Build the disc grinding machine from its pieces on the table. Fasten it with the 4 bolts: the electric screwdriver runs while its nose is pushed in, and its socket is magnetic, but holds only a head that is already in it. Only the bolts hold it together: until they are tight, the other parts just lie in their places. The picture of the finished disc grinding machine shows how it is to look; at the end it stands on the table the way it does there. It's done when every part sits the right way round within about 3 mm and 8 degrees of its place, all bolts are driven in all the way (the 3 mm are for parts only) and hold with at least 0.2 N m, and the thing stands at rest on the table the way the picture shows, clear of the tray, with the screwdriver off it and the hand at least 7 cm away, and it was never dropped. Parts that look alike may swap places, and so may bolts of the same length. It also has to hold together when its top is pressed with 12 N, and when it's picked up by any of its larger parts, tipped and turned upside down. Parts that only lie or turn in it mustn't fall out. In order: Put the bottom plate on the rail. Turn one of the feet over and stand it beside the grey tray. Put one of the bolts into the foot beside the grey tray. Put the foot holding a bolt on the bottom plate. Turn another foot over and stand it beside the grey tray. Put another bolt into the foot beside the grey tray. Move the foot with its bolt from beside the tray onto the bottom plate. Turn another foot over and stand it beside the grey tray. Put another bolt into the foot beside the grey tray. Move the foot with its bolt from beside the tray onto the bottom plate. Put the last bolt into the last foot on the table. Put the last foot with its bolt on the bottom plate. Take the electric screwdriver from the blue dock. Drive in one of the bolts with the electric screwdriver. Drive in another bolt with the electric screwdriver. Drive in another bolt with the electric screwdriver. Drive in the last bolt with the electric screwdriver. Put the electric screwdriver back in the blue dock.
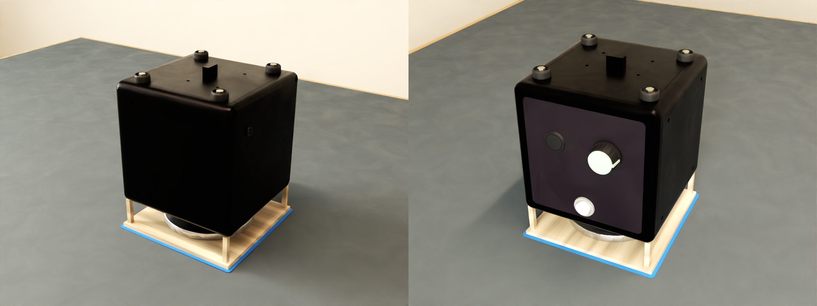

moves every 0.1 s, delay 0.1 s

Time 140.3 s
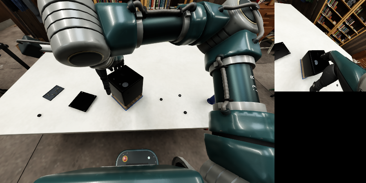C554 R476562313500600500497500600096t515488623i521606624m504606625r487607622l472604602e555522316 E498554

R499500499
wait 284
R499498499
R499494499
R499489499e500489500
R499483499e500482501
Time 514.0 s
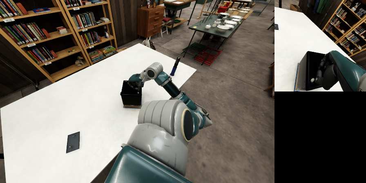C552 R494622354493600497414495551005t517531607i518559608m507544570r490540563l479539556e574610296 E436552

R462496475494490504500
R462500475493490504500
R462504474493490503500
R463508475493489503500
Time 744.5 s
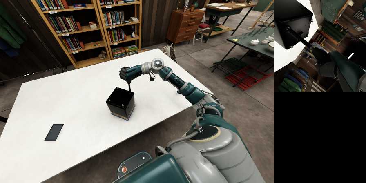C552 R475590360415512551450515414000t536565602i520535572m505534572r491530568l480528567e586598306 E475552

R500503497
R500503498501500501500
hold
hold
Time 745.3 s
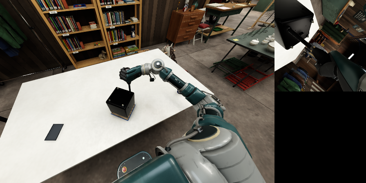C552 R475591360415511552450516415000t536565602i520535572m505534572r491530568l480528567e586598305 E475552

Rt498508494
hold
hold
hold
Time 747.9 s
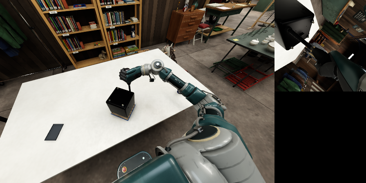C552 R474591359415511551451516415000t536565602i520535572m505534572r491530568l480528566e588594306 E475552

Rr499512479l499511480
hold
hold
Rt498508495
hold
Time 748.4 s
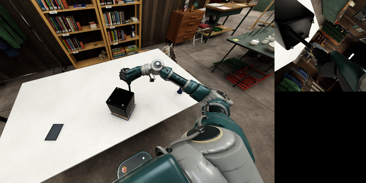C552 R475591360415511552450516415000t536565602i520535572m505534572r491530568l480528566e590591307 E475552

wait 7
Rl498511481
Rt497509495
hold
hold
hold
Rm500509480
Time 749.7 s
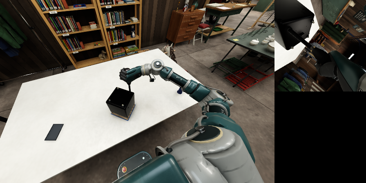C552 R475591360415511552450516415000t536565602i520535572m505534572r491530568l480528566e590591307 E475552

Ri500507481
hold
hold
hold
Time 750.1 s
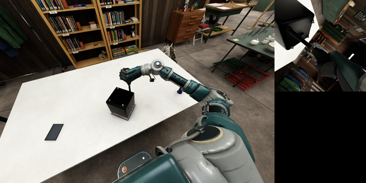C552 R475591360415511552450516415000t536565602i519535572m506534572r491530568l480528566e590591307 E475552

hold
hold
Rm499509480
Rt498509494
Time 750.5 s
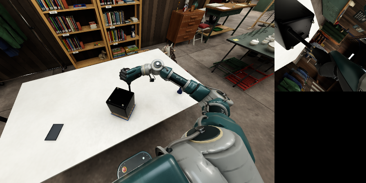C552 R475591360415511552450516415000t536565602i519535572m506534572r491530568l480528566e590591307 E475552

Ri501507481
hold
Rr498512480
R500502498
R500498498
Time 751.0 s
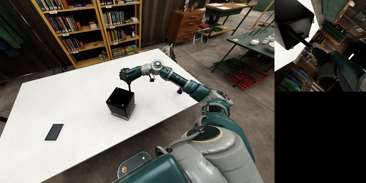C552 R475591360415511552450516415000t537565602i520535572m505534572r491530568l480528566e590591307 E475552

R501495498
R501493497t497509494
R500488497
R499480498r499512480
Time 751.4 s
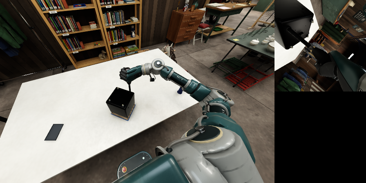C552 R475590359415510552450515415000t537565602i520535572m505534572r491530568l480528566e591590306 E475552

R492477501
R480476506
R469481511l499511481
R463489515
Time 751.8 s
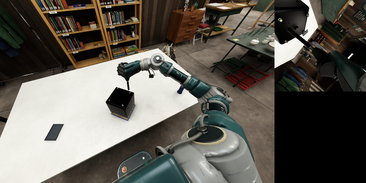C552 R471582361415510552450516415000t537565602i520535572m505534572r491530568l480528566e587588311 E475552

R464499514
R470507511
R479511507
R487510504l498511481
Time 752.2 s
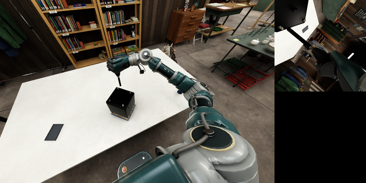C552 R457580367415510551450516415000t537565602i520535572m505534572r491530568l480528567e574590319 E475552

R493506502
R497502499
Ri500507481
hold
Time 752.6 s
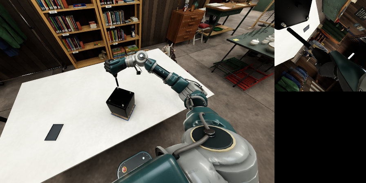C552 R453584369415509551450516415000t537565602i520535572m505534572r491530568l480528566e570592320 E475552

Rr498512480
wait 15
Rm499509481r499512480
hold
hold
hold
Ri501507482
hold
hold
hold
hold
hold
hold
hold
Rr498512480l497510482
hold
hold
Rl498511482
Rt497509495m500509481
hold
hold
hold
Rl498511481
hold
hold
Rm499509481
hold
Rl499511481
hold
hold
hold
Rl498510481
hold
hold
hold
hold
Rt497509494
hold
Rr499512481
hold
Rt497509494
hold
hold
hold
hold
hold
hold
hold
Ri500508482
hold
hold
hold
hold
hold
Rr498512480
hold
Rt497508495
hold
hold
Rl499511480
hold
hold
Ri501507482
hold
hold
hold
hold
hold
hold
Rl498510481
hold
hold
hold
hold
Rr499512480
hold
hold
hold
hold
hold
Rl499511481
hold
hold
hold
hold
Rt498507495
R500499499l498510481
R499501500499500500500
R499503501498500500500
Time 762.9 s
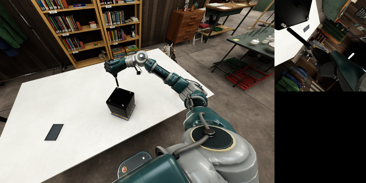C552 R453584369415510552450516415000t536565602i520535572m505534572r491530568l480528567e570592320 E475552

R498504501498500500500
R498503501498500500500
R498504500498500500500r498512480
R499504501498500499500
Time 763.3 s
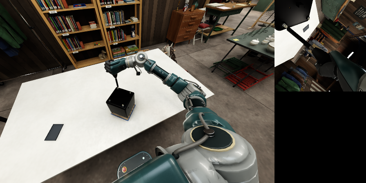C552 R453586370415510551450513414000t537566601i520535572m505534572r491530568l480528566e569593320 E475552

R499504500498500499500
R499502499
R499502498
R500501498
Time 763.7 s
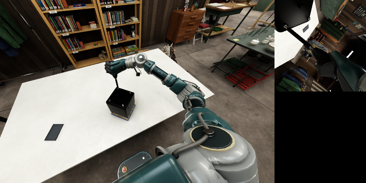C552 R453587370415511551450511414000t537565601i520535572m505534572r491530568l480528566e568594319 E475552

R500502498
R500502499
Rl499511481
hold
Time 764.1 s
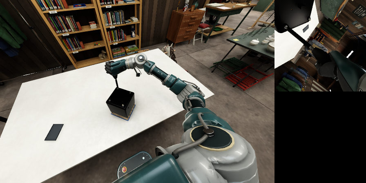C552 R453588371415511551450511414000t537566601i520535572m505534572r491530568l480528566e568595319 E475552

hold
hold
Rt497508496
Rl498511481
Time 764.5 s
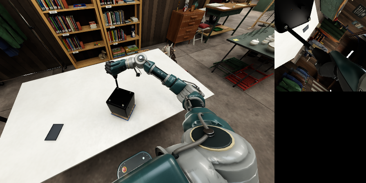C552 R453588371415511551450511414000t537566601i520535572m505534572r491530568l480528567e568594320 E475552

hold
hold
R499503498t497508495
R499504499
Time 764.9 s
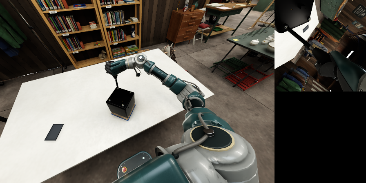C552 R453588371415512551450511414000t536565602i520535572m505534572r491530568l480528567e568594320 E475552

R499504499
R499504499
Rr499512480
R499504500
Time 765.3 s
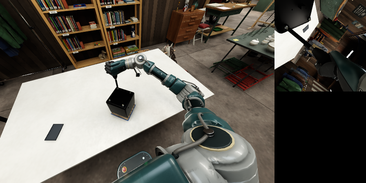C552 R452589371415512551450510414000t536565602i520535572m505534572r491530568l480528567e568595320 E475552

hold
R499503498
hold
R499504499
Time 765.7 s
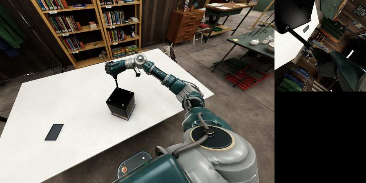C552 R452590371415512551450510414000t536565602i520535572m505534572r491530568l480528567e567595320 E475552

hold
hold
R500504499
hold
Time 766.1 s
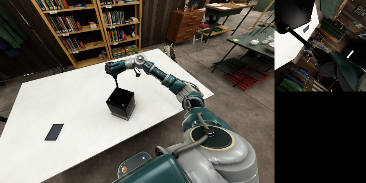C552 R452590371415513551450510414000t536565602i520535572m505534572r491530568l480528567e567595320 E475552

hold
R499504498
hold
hold
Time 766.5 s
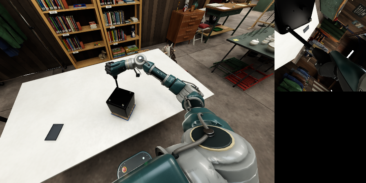C552 R452590371415513551450510414000t536565602i520535572m505534572r491530568l480528567e567595320 E475552

R499503496503500500500
R499503493505500500500
R499504493
R499504494504500500500t498508494
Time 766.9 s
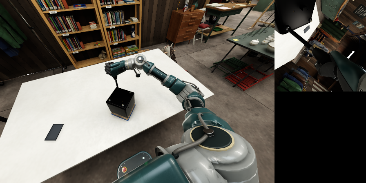C552 R452590370415512552450513414000t536565602i520535572m505534572r491530568l480528566e568595320 E475552

hold
R499504497
R499505498
hold
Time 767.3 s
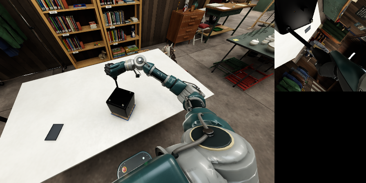C552 R452590369415511552450515415000t537566601i520535572m505534572r491530568l480528566e569595319 E475552

hold
Rt497508496i501508483
hold
hold
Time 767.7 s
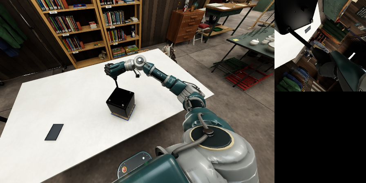C552 R452591369415511552450515415000t537566601i520535572m505534572r491530568l480528566e569595319 E475552

R499505498
Rt497508495
hold
hold
